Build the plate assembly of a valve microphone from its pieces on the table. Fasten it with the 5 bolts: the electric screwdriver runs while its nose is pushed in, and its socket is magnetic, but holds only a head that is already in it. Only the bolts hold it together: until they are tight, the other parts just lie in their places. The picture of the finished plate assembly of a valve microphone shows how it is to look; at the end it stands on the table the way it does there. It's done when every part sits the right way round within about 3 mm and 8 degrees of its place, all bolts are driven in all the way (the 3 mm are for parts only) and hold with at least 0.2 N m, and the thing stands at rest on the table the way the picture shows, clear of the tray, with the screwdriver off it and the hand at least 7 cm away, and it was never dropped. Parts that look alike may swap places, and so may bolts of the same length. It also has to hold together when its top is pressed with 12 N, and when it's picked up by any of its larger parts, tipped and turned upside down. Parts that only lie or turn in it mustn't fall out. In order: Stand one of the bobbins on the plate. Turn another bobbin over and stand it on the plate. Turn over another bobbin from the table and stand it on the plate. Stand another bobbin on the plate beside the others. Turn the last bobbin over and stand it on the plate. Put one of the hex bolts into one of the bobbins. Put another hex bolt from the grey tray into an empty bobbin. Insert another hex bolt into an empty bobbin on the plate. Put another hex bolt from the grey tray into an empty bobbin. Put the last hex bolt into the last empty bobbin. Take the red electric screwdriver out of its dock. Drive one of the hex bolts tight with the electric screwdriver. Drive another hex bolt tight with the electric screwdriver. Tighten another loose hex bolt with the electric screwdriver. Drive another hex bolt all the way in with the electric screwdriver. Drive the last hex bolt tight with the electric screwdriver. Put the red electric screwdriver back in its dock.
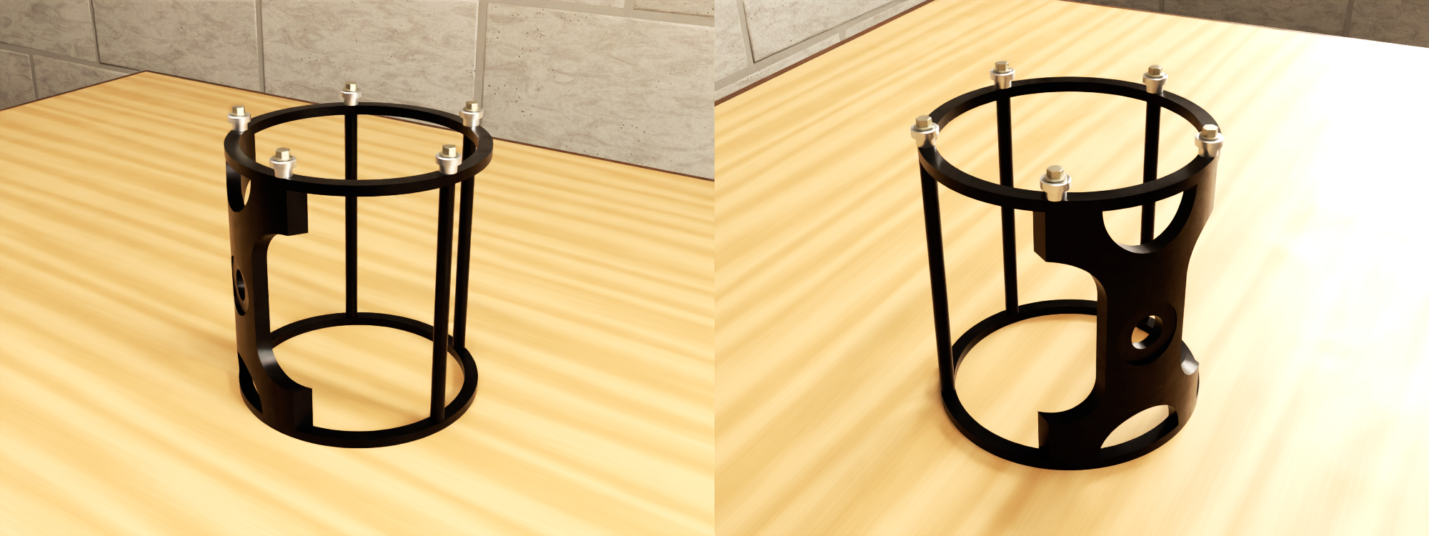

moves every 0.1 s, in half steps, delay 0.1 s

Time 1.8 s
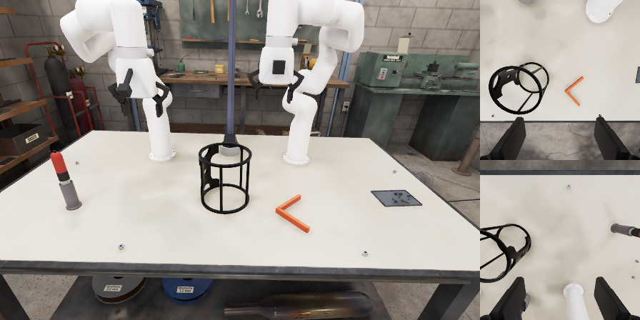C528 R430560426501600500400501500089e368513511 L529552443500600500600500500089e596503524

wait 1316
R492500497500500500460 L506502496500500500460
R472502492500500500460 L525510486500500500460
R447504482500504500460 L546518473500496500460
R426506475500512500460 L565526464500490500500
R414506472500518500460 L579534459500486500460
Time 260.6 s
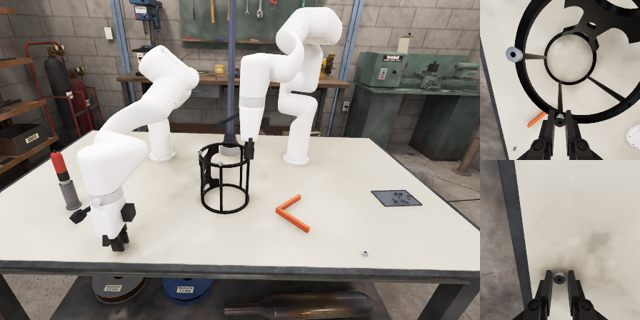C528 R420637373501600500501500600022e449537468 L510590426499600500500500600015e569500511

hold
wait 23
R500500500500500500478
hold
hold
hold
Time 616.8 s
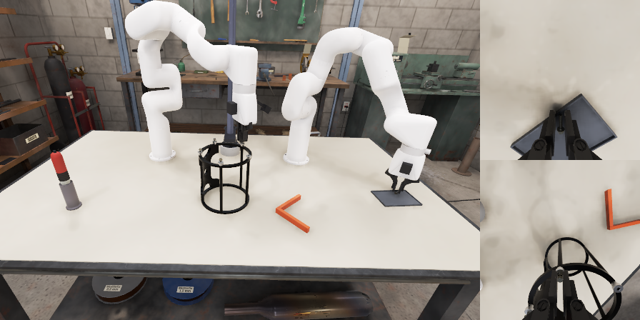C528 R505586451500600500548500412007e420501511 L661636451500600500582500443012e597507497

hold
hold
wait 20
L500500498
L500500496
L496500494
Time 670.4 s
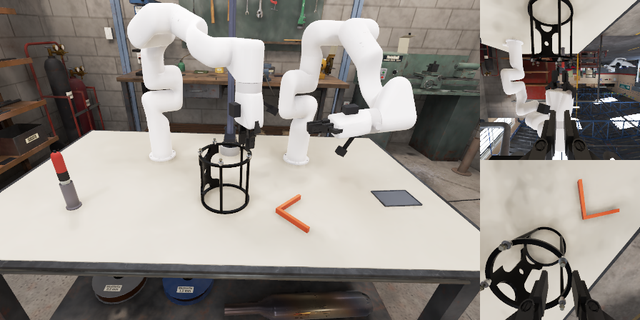C528 R506579427500600500549500413039e428506496 L558566426401515501499500400011e581501506

R404480495
R398484499504500496500
R398490499504500496500
R398494495502500496500
R402496495504500496500
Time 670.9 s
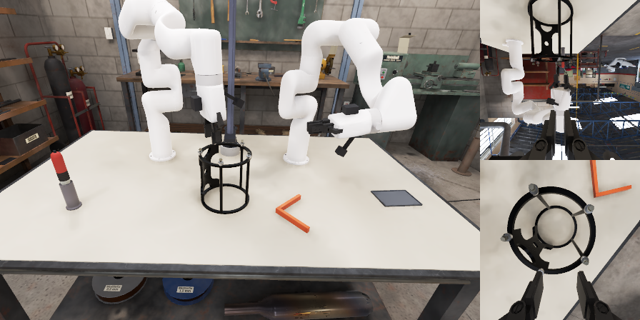C528 R479575425504600502549500413048e417501510 L558566426401515501499500400011e581501506

R398496493504500496500
R398494491502500494500
R396494493502500494500
R394496493504500496500
R394498495504500496500
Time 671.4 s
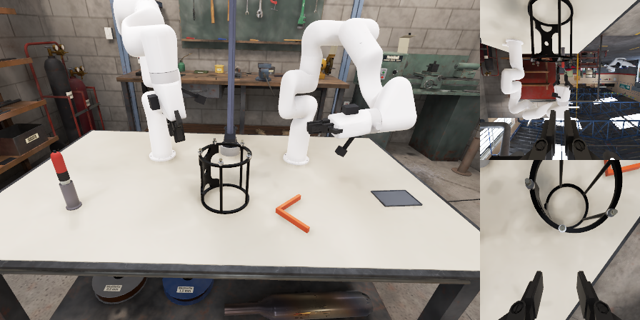C528 R451574424509599505549500413048e410500520 L558566426401515501499500400011e581501506

R400498495504500494500
R404500497
R400500495502500496500
R398502493504500494500
R398500493504500494500
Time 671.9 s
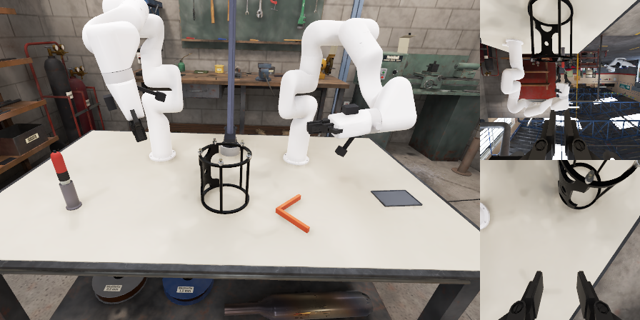C528 R423573422514599508549500413048e407500523 L558566426401515501499500400011e581501506

R398500493502500496500
R400500493502500496500
R398502493502500496500
R398500493502500496500
R400500491502500496500
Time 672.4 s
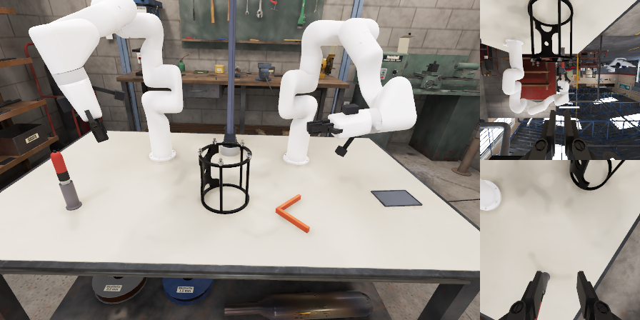C528 R396573420518598510550500413048e406500519 L558566426401515501499500400011e581501506

R400504493504500496500
R400508493502500496500
R406510496502500496500
R418512496
R432516497
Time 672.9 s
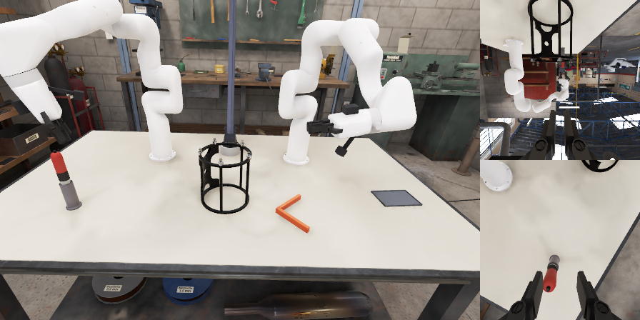C528 R369575419522597513550500413048e403501506 L558566426401515501499500400011e581501506

R452518499
R474526498
R490522499
hold
R498500500
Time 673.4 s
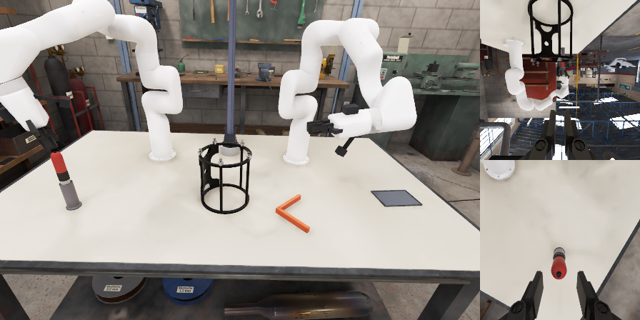C528 R360581419522597513550500413048e401503500 L558566426401515501499500400011e581501506

hold
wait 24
R500502500
R502514502
R506532504
R506550504
